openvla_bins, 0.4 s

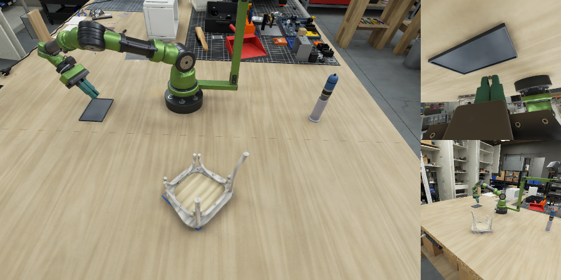R -485 -191 957, 62 68 39, 35 -68 64, 6. Camera 656, 3 -68 -73

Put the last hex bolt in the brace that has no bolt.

136 95 65 136 115 125 0
